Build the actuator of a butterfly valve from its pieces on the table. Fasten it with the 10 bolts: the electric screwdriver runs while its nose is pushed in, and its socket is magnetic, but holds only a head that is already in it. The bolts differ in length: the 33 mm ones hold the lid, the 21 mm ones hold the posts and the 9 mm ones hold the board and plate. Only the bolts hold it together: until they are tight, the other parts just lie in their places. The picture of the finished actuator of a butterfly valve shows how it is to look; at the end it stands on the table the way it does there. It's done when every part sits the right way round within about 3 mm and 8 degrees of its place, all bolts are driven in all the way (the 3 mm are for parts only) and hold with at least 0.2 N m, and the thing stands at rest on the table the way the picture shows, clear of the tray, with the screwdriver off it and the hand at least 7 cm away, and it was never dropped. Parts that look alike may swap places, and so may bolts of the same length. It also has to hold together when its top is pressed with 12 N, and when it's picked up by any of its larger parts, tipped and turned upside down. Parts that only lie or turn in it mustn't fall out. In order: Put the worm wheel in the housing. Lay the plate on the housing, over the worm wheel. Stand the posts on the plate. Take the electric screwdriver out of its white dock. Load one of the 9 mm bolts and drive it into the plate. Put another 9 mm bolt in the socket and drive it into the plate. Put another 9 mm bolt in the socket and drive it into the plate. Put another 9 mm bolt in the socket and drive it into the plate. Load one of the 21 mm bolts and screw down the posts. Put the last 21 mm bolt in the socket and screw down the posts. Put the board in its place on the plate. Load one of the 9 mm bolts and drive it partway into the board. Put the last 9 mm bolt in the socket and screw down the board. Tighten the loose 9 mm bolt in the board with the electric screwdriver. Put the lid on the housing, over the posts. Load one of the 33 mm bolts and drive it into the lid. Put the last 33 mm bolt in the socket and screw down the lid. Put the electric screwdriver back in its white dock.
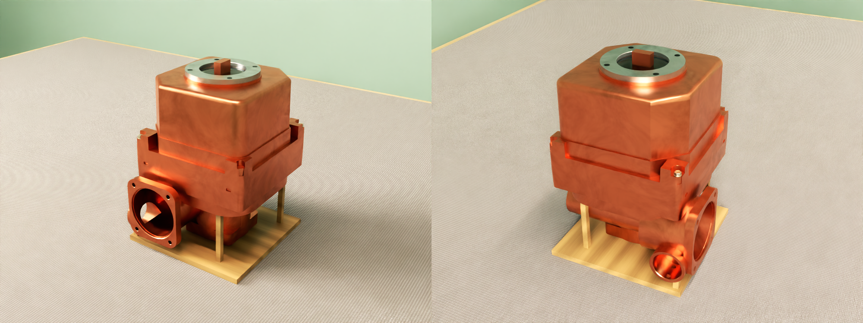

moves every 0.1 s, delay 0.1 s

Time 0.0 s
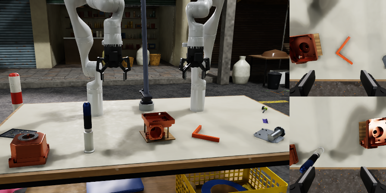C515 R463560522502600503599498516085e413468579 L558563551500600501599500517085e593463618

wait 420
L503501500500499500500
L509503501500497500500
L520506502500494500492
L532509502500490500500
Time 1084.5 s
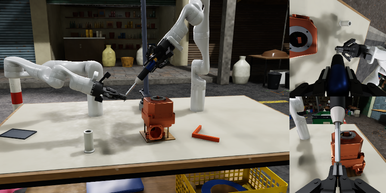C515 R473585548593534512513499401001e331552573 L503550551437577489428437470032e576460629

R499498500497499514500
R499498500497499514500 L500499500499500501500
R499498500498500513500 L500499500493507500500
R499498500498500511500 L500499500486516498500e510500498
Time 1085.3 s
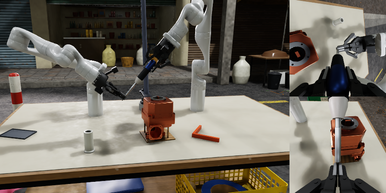C515 R473584548579560510514498401001e342518572 L504550552436576489423438518032e582460627

L500499500480523497500e515501494
L500500499480524497500e516502492
L500500499479525497500e517503491
L500500499479525497500e519503490
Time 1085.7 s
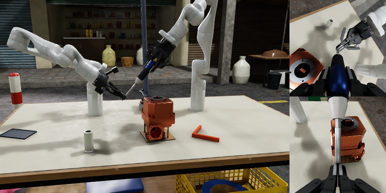C515 R473584548579560510514498401001e342518572 L504550551436576489435454560032e588461624

R500499500 L501499499482521498500e518503492
R500499501 L500499500489512499500
R501499501
hold
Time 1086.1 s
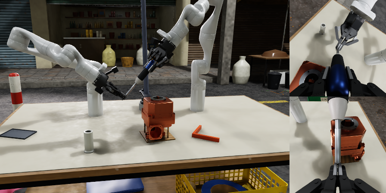C515 R473583548579560510514498401001e342518572 L504550551436576489448467579032e593462621

R500500500 L500499499500499500500
hold
hold
L500500500
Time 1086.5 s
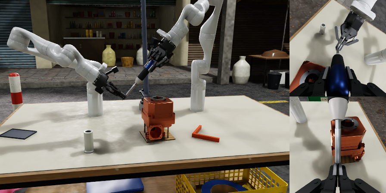C515 R473583548579560510514498401001e342518572 L504550551436576489448467579032e593462621

hold
hold
hold
hold
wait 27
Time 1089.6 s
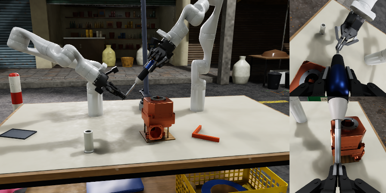C515 R473583548579560510514498401001e342518572 L504550551436576489448467579032e593462621

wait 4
R500500501500500500514
R500500501500500500506
hold
hold
R500500499
R496498498
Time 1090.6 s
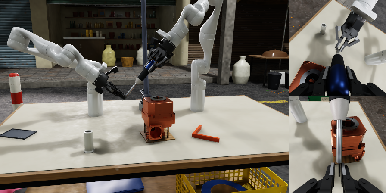C515 R473583548579560510514498401012e342518572 L504550551436576489448467579032e593462622

R490495498
R480490496500500501500
R473486493500500502500
R469487487499500507500 L500497498500500499500
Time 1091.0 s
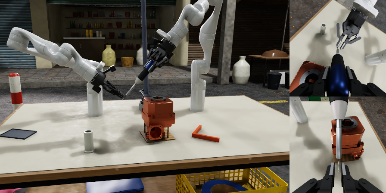C515 R469581547579560510514498401012e340518575 L504550551436576489448468579032e593462622

R469491482498499514500 L500495496500500497500
R471493478497499518500 L501491491500500493500
R473493478497500520500 L502487487501500490500
R474494479497500519500 L502481482501499487500
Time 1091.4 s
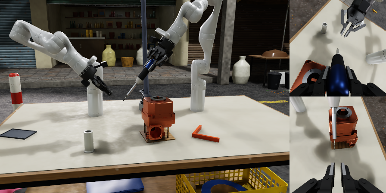C515 R456577540568573508515497401012e343508582 L504549550440579489446470579032e591462621

R476495481497499518500 L502479480501499484500e475506480
R477495482498500516500 L502478479500499483500
R481495485498500514500 L502480480500499484500
R483496486498500513500e519485496 L502481481500499486500
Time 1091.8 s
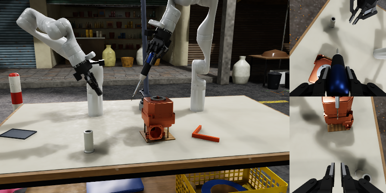C515 R446575532548587505516498401012e355494582 L505540542460591490440482578032e582464612

R484496488498500512500 L502482482500500486500
R484496487498500511500 L502484482500500487500
R483496486498500512500 L501489484500500488500
R483495486498499513500 L502492484501499488500
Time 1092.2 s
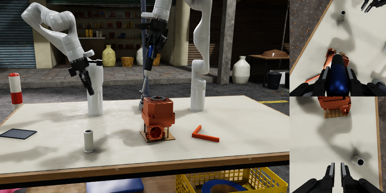C515 R438573527533594503515498401012e362488580 L506532534479597491437494578032e570471600

R480495485498500513500 L501500486501499489500
R478494483498500515500 L499516488503500492500
R479493484498500515500 L497530490504500495500
R485494488498500511500 L496535492505500496500
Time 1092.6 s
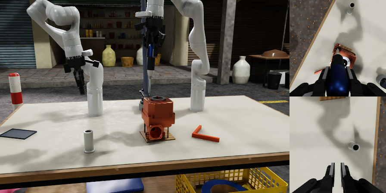C515 R429571519511599500517498401012e373482577 L506535528495600494436501577032e556483588

R490497493498500506500 L496528495503500497500
R496499497499500503500 L497519497502500498500
L499511498
L499505499501500500500
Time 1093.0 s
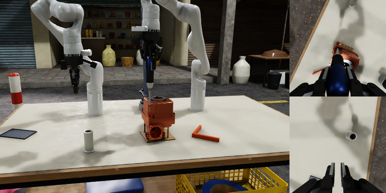C515 R425570517503600499516498401012e376481576 L505546525499600498436501577032e553487584

hold
hold
hold
hold
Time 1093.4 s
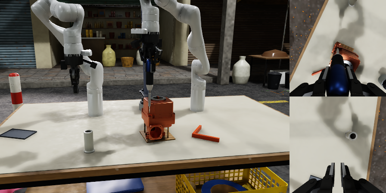C515 R425570517503600499516498401012e376481577 L504547525499600499436500577032e553487584

hold
hold
hold
hold
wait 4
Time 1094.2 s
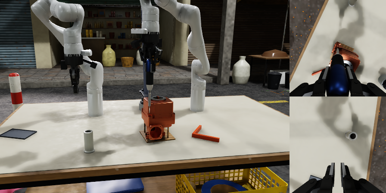C515 R425570517503600499516498401012e376481577 L504547525499600499436500577032e553487584

hold
hold
hold
hold
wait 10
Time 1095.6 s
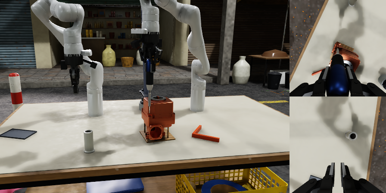C515 R425570517503600499516498401012e376481577 L504547525499600499436500577032e553487584

hold
hold
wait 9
L500502500
L500504500
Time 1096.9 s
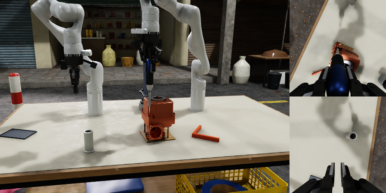C515 R425570517503600499516498401012e376481577 L504547525499600499436500577032e553487584

L500505500
L501504500
L500504500
L500504499
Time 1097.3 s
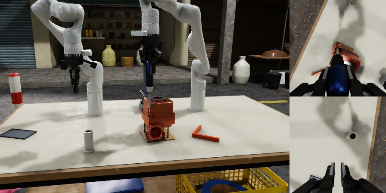C515 R425570517503600499516498401012e376481577 L504550525499600499436500577032e554487584

L500504500
L501505500
L500504500
L500504500
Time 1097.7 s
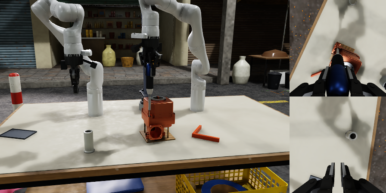C515 R425570517503600499516498401012e376481577 L504552525499600499436500577032e554486584

L500504501
L500504501
L500504500
L500505500
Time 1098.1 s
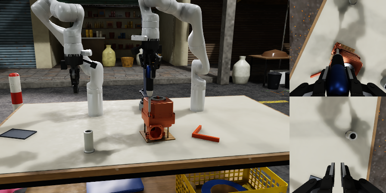C515 R425570517503600499516498401012e376481577 L504554525499600499436500577032e555486585

L500505500
L500505500
L500505500
L500505500
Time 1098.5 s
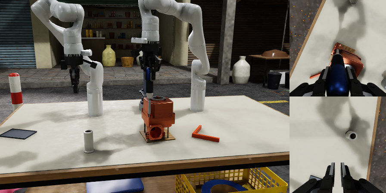C515 R425570517503600499516498401012e376481577 L504557525499600499436500577032e555486585

L500505501
hold
L500499500
hold
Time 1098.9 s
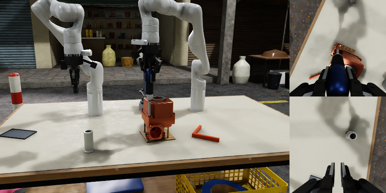C515 R425570517503600499516498401012e376481577 L504558525499600499436500577032e555485585

hold
hold
hold
hold
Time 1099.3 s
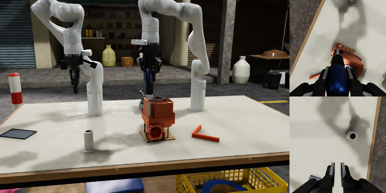C515 R425570517503600499516498401012e376481577 L504558525499600499436500577032e555485585

hold
hold
hold
hold
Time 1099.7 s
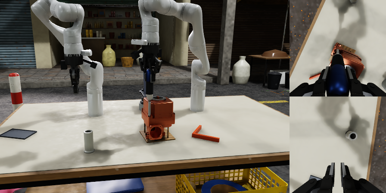C515 R425570517503600499516498401012e376481577 L504558525499600499436500577032e555485585

hold
hold
hold
hold
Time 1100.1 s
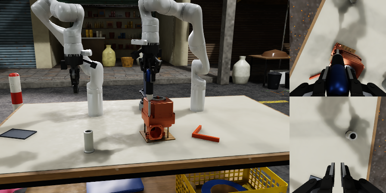C515 R425570517503600499516498401012e376481577 L504558525499600499436500577032e555485585

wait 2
L500501500
L501503500
L501505500
L501507500
hold
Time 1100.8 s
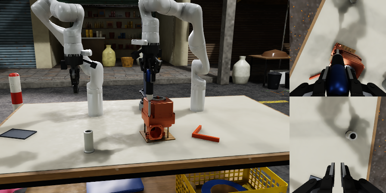C515 R425570517503600499516498401012e376481577 L504558525499600499436500577032e556485585

L500506499
hold
L500506500
hold
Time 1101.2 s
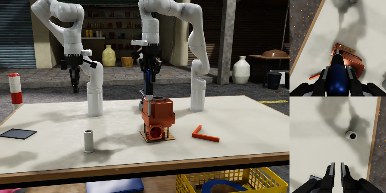C515 R425570517503600499516498401012e376481577 L504559525499600499436500577032e555486585

hold
hold
L501506499
hold
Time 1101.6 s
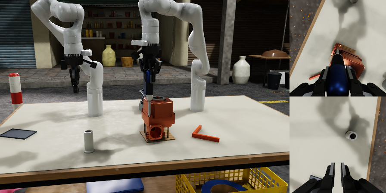C515 R425570517503600499516498401012e376481577 L504559525499600499436500577032e555485585

hold
L500506500
hold
hold
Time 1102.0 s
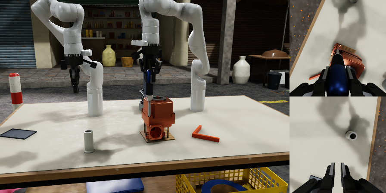C515 R425570517503600499516498401012e376481577 L504559525499600499436500577032e555485585

hold
hold
hold
hold
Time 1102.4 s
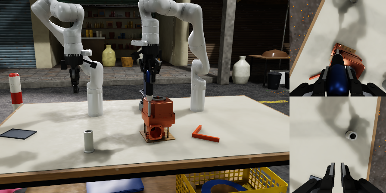C515 R425570517503600499516498401012e376481577 L504559525499600499436500577032e555485585

hold
hold
hold
hold
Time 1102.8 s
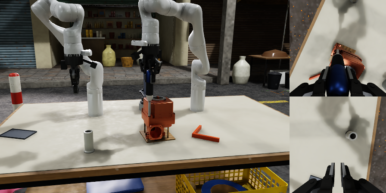C515 R425570517503600499516498401012e376481577 L504559525499600499436500577032e555485585

L501506500
hold
hold
hold
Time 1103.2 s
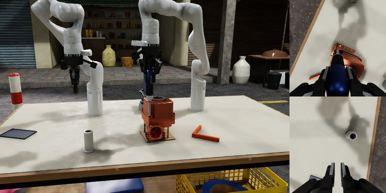C515 R425570517503600499516498401012e376481577 L504559525499600499436500577032e556485585

hold
hold
hold
L500506500
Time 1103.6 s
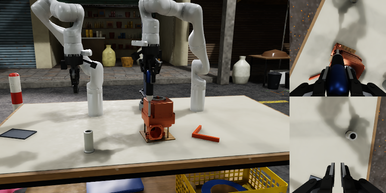C515 R425570517503600499516498401012e376481577 L504559525499600499436500577032e556485585

hold
hold
hold
hold
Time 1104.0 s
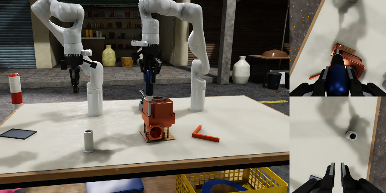C515 R425570517503600499516498401012e376481577 L504559525499600499436500577032e556485585

L501506499
hold
hold
hold
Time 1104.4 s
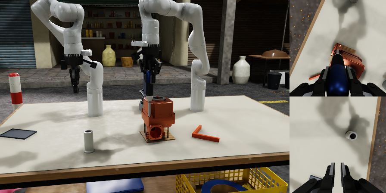C515 R425570517503600499516498401012e376481577 L504560525499600499436500577032e556485585

hold
hold
hold
hold
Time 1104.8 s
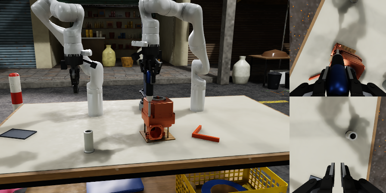C515 R425570517503600499516498401012e376481577 L504560525499600499436500577032e556485585

hold
L501505499
hold
L501505499500500499500
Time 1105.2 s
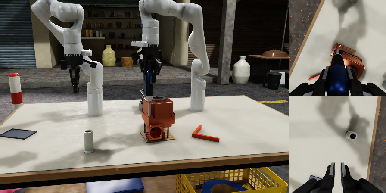C515 R425570517503600499516498401012e376481577 L504560525499600499436500577032e556485585

hold
hold
hold
L500505500
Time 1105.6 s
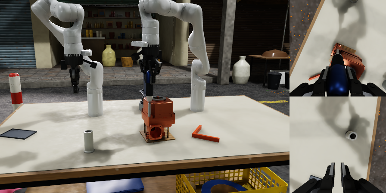C515 R425570517503600499516498401012e376481577 L504560525499600499436500577032e556486584

hold
hold
L501505500
hold
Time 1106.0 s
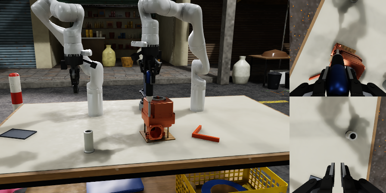C515 R425570517503600499516498401012e376481577 L504560525499600499436500577032e555486584

hold
hold
hold
hold
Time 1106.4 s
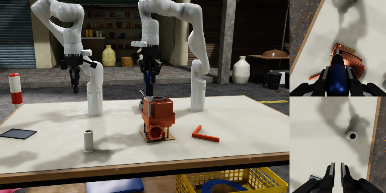C515 R425570517503600499516498401012e376481577 L504560525499600499436500577032e555486585

L501505500
hold
hold
L501505500
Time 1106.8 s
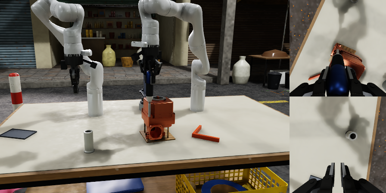C515 R425570517503600499516498401012e376481577 L504560525499600499436500577032e556485585

hold
L501506499
hold
hold
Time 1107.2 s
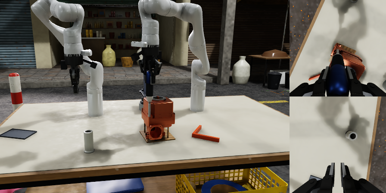C515 R425570517503600499516498401012e376481577 L504560525499600499436500577032e555486584

hold
L501506500
hold
hold
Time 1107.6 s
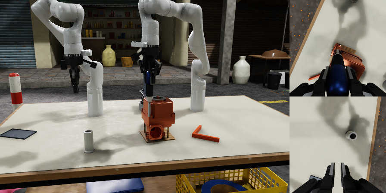C515 R425570517503600499516498401012e376481577 L504560525499600499436500577032e555486585

hold
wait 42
R500500500500500500504
R501500500500502500500 L501500500
R502499500500505499500 L501493500
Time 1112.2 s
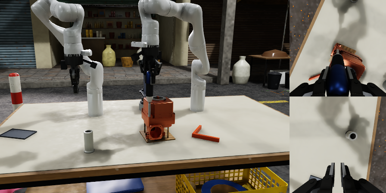C515 R425570517503600499516498401012e376481577 L504560525499600499436500577032e556485585

R505498501501509498500 L502483502499500500500
R506497502501514497504 L503469504498500501500
R509497503501519497500 L503460504498500501500
R511496503502523496506 L502463504498500502500
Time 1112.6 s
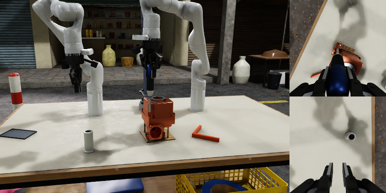C515 R428569517506600499499499400020e377480577 L505551526498600497436501577032e556484587

R513496502503526495500 L501468504498497503500
R513495502503527495506 L498471503497494506500
R513496503503527495500e506494506 L493487501499488509500
R513495503504527495505 L489505500501483511500
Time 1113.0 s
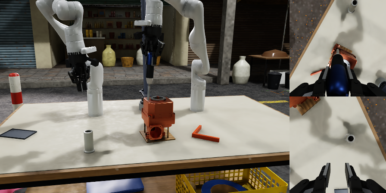C515 R434567518513599499458505410031e381476581 L504539528490599493429497571032e560479591

R512495504505528495500 L486516500503479513500
R514495503505528495506 L484516501504477514500
R514495503506527496500 L484514500504477515500
R513495503506527496505 L484516500505477515500
